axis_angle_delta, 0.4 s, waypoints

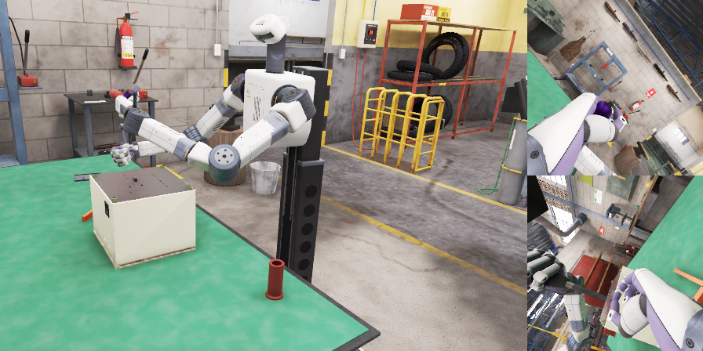R 581 -78 221, -36 88 30, 91 40 -8, 0, tips 18 40 105, 19 52 108, 7 43 68, -10 41 61, -21 40 55. L 542 -132 400, -64 -76 8, -77 63 -11, 0, tips 36 -63 103, 20 -37 69, 5 -36 69, -10 -32 65, -22 -30 62. Base. Camera 834 1456 655, -44 -84 -32, -89 45 5

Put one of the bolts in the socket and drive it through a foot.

right position: 0.2 0.1 0.7; rotation: 0.00 -0.01 1.00 1.4; thumb: 0.0 0.1 0.0; index: 0.0 -0.2 -0.1; middle: 0.0 0.0 0.0; ring: 0.0 0.0 0.0; little: 0.0 0.0 0.1
left position: 0.0 0.0 0.0; rotation: 0.70 -0.71 0.02 0.3; thumb: -0.2 -0.2 -0.1; index: 0.2 -0.9 -0.9; middle: 0.0 -1.0 -1.2; ring: -0.1 -1.1 -1.4; little: -0.1 -1.0 -1.7
base: 0.0 0.0 0.0
